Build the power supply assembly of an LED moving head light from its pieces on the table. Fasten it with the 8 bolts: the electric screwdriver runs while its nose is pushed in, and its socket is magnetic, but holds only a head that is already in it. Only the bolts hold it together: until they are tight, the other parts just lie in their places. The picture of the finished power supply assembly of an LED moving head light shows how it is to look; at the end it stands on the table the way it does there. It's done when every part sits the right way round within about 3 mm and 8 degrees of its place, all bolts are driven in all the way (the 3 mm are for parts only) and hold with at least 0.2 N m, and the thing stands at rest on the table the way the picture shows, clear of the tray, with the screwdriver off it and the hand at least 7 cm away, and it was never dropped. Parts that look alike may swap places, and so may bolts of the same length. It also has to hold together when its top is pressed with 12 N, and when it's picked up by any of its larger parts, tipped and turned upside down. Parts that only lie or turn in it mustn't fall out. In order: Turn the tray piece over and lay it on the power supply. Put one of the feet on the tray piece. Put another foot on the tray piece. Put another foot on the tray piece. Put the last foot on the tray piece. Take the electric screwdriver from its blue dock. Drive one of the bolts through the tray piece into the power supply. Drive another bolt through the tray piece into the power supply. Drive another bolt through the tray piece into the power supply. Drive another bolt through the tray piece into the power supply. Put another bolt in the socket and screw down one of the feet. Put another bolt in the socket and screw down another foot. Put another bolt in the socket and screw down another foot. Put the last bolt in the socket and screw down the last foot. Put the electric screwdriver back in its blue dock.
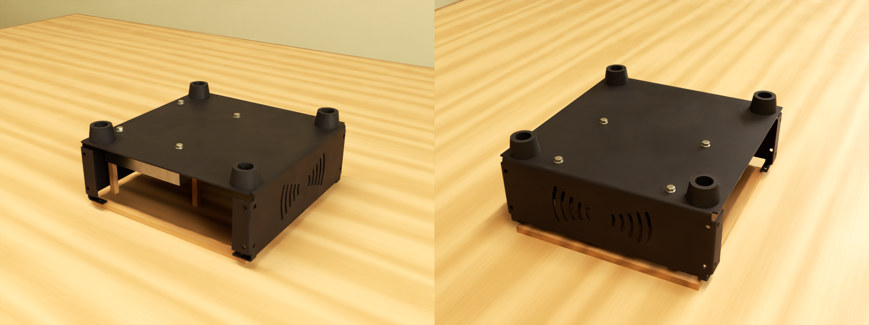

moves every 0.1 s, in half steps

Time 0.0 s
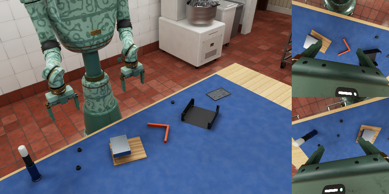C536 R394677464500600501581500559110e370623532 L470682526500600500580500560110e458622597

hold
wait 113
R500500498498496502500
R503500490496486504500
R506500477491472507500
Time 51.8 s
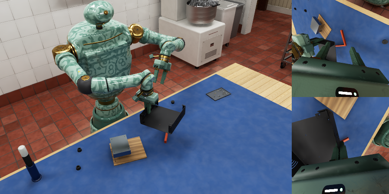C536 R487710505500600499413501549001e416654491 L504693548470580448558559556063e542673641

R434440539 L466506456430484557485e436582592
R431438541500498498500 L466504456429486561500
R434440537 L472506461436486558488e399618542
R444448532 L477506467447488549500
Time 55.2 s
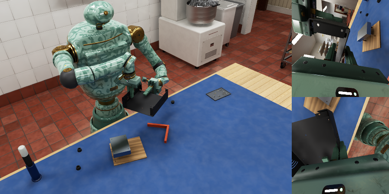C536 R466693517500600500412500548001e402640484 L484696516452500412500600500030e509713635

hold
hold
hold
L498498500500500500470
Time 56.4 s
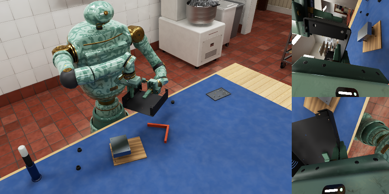C536 R466693517500600500412500548001e402640484 L484697515453500412500600501001e509713633

L500498502500500500500
hold
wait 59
R500498500500500500523
hold
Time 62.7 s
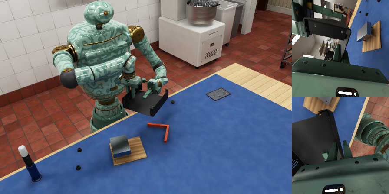C536 R466693517499600500412499548024e402640484 L484697515453501412500600501001e509713634

hold
R498498502
hold
hold
R500496502
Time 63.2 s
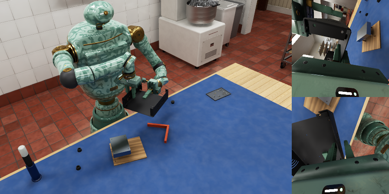C536 R466693517500600500412500548024e402640484 L484697515453501412500600502001e510713634

R500488502
R498474500
R498456500500498500500
R493442491500494500500
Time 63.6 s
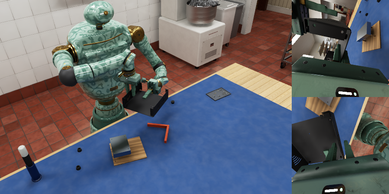C536 R466688517500600500412500548024e402636484 L484697515453501412500600502001e510713634

R485434472500488502500
R475442449500482502500
R466462426500478500500
R459484413500474500500 L496492498496500498500e490506497
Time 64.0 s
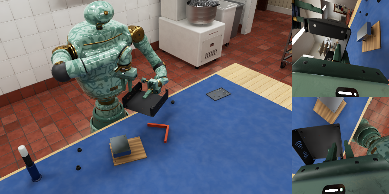C536 R462677506500600500407500537024e394630482 L484697515453501412500600502001e510713634

R457496409500472500500 L494486495495498493500
R457500409498470500500 L490474495491496487500
R457502409498468500500 L487460491484494476500
R458502407498466502500 L483446486478490461500
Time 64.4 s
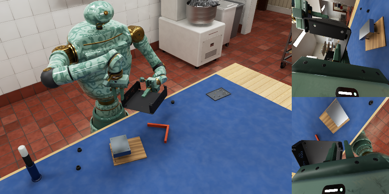C536 R453676487500600500401500515024e382636479 L482693513455501411510599497001e509714631

R458502407500468502500 L480438484473488449500
R458500407500468500500 L478436484472486443500
R457500409498470500500e474530497 L480438484472484439500e466514456
R457502409498472500500 L481440486474484437500
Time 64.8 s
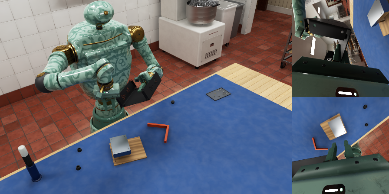C536 R444677466500600500400500491024e375642478 L479680509466502406551585483001e503716623

R459502411498476500500 L483444486476486437500
R464502420498480500500 L483448486477486435500
R471500435498486500500 L481450486479484435500
R477500451498490500500 L479454486481484436500
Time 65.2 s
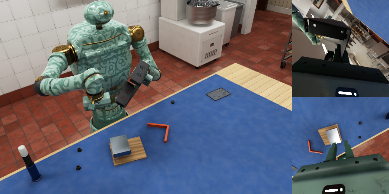C536 R437677449500600501403500476024e374645477 L475670506478501402586548481001e500716613

R485498470498494500500 L474466481485484434500
R494498485 L472486479487486434500
L474510481489486434500
L478528484491484435500
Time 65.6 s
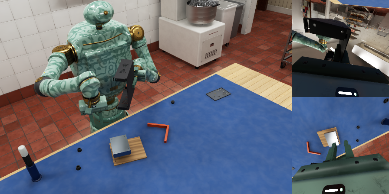C536 R434677445500600500404500473024e374646477 L470667501490501401599498490001e498715605

L481538488493484433500
L485542490495484433500
L487544491499484434500
L487544491501484436500
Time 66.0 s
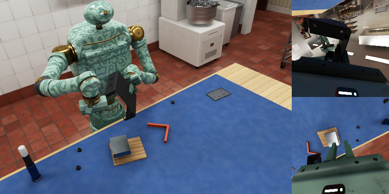C536 R435677445500600500404500473024e374646477 L467676498503500400586450502001e496716605

L487544493501486434500e505498494
R502500502 L487546493503486434500
R505506507 L489548491507484436500
R513514511 L485552488509484437500e494496483
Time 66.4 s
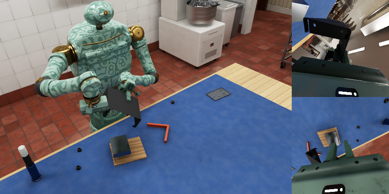C536 R435678445500600500404500474024e374646477 L464687496515500401551414507001e496716603

R522526518 L483560488511484435500
R533538528 L483568488510486441500
R543550535 L485576488509490451500
R548558539 L487574491506494466500e487500491
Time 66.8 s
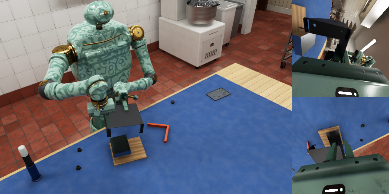C536 R442686450500600500404500473024e378651478 L461702493525500403508400502001e493716600

R554564542 L490564495501496486500
R556564542 L496548500
R554562542 L498530502500502502500
R548556537 L500514502
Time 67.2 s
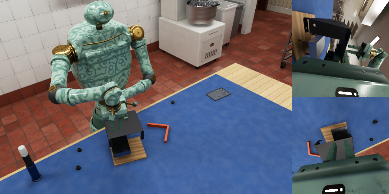C536 R453700459500600500404500474024e386660480 L459713492527500404501400500001e491716601

R539546532
R528534523 L500498502
R518524516
R511512509
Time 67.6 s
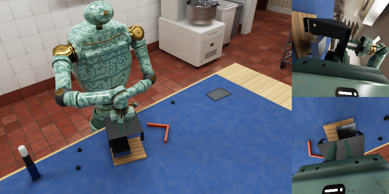C536 R460708463500600500404500474024e391665482 L460714492526500404501400500001e491716601

L500496500496498500500
hold
R498498502
hold
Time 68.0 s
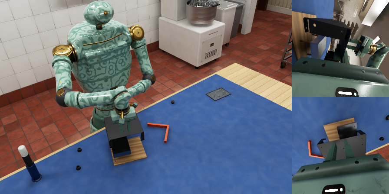C536 R461709464500600500404500474024e391665482 L460714492527500404501400501001e491717601

hold
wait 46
L502496496
L503494488
L506494479
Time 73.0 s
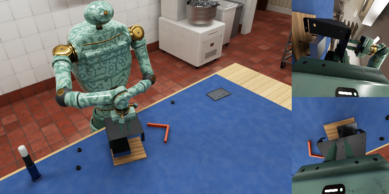C536 R461709464500600500404500474024e391665482 L460714490527500404501400500001e491716600

L511494469
L515494457498502500500e510482465
L515502455
L512520463
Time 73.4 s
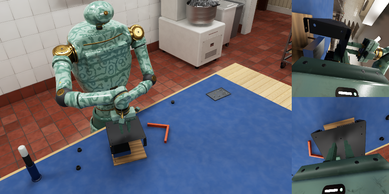C536 R461709464500600500404500474024e391665482 L463715481526500404501400500001e492713593

L508540477
L503552490
L500554500
L500546504
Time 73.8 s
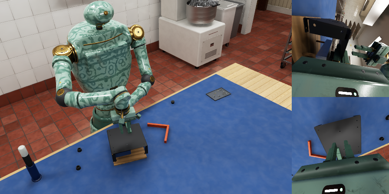C536 R461709464500600500404500474024e391665482 L464726479527499404501400501001e489713591

L502536504
L504526502
L504516502
L502504502
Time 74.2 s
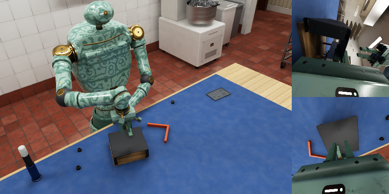C536 R461709464500600500404500474024e391665482 L465732479526500404500400501001e487713591

hold
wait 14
L498496502
L498498502
L498500502
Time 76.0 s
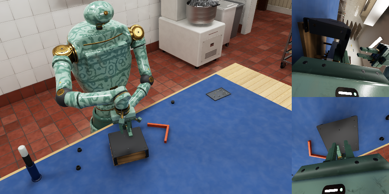C536 R461709464500600500404500474024e391665482 L465732479527500404501400500001e487713591

L500500502
hold
L500498502
hold
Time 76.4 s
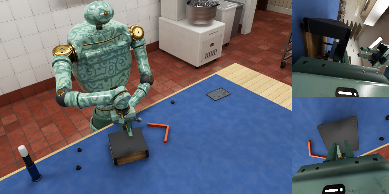C536 R461709464500600500404500474024e391665482 L465733479527500404501400500001e487713591

hold
hold
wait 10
L500496502500500500514
L500496502500500500512
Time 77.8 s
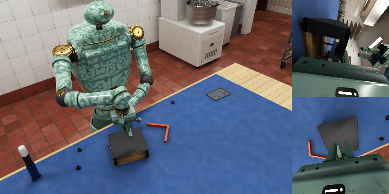C536 R461709464500600500404500474024e391665482 L465733479527500404500400500015e487713591

L500500502
hold
hold
hold
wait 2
